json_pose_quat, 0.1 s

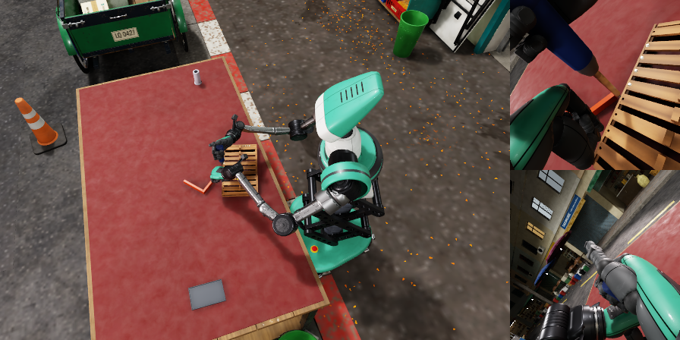R 582 7 244, -22 97 8, 98 22 5, 0, tips 67 95 80, 21 46 83, 5 41 79, -12 38 73, -29 46 76. L 600 15 62, 0 0 -100, -84 54 0, 0, tips 21 -44 80, 17 -47 124, 6 -43 74, -9 -40 66, -23 -39 60. Base. Camera 374 983 1579, 3 -56 -83, -100 -3 -2
{"right": {"position": [0.582, 0.007, 0.244], "rotation": [0.564, -0.410, -0.539, -0.473], "gripper": 0.000, "thumb": [0.067, 0.095, 0.080], "index": [0.021, 0.046, 0.083], "middle": [0.005, 0.041, 0.079], "ring": [-0.012, 0.038, 0.073], "little": [-0.029, 0.046, 0.076]}, "left": {"position": [0.600, 0.015, 0.062], "rotation": [0.002, 0.481, -0.877, 0.001], "gripper": 0.000, "thumb": [0.021, -0.044, 0.080], "index": [0.017, -0.047, 0.124], "middle": [0.006, -0.043, 0.074], "ring": [-0.009, -0.040, 0.066], "little": [-0.023, -0.039, 0.060]}, "base": [0.000, 0.000, 0.000]}

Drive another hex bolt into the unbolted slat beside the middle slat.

{"right": {"position": [0.579, 0.006, 0.237], "rotation": [0.562, -0.411, -0.541, -0.472], "thumb": [0.065, 0.096, 0.080], "index": [0.022, 0.046, 0.078], "middle": [0.005, 0.042, 0.073], "ring": [-0.012, 0.039, 0.068], "little": [-0.029, 0.046, 0.074]}, "left": {"position": [0.599, 0.015, 0.062], "thumb": [0.021, -0.045, 0.081], "index": [0.017, -0.049, 0.124]}}
